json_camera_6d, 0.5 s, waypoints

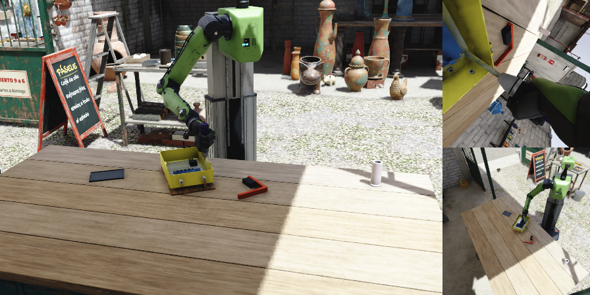R -81 -1 1765, -23 49 -84, 97 22 -13, 0, tips 37 65 102, 20 35 72, 5 34 71, -9 30 67. Base. Camera 1590, -3 -93 -37
{"arm": {"position": [-0.081, -0.001, 1.765], "rotation": [-0.119, 0.843, 0.525, 0.967, 0.219, -0.132], "gripper": 0.000, "thumb": [0.037, 0.065, 0.102], "index": [0.020, 0.035, 0.072], "middle": [0.005, 0.034, 0.071], "ring": [-0.009, 0.030, 0.067]}, "base": [0.000, 0.000, 0.000]}

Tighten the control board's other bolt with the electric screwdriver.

{"arm": {"position": [-0.083, 0.003, 1.765], "rotation": [-0.113, 0.839, 0.533, 0.966, 0.219, -0.140], "gripper": 0.000, "thumb": [0.033, 0.073, 0.097], "index": [0.022, 0.045, 0.053], "middle": [0.005, 0.042, 0.054], "ring": [-0.010, 0.042, 0.049]}, "base": [0.000, 0.000, 0.000]}
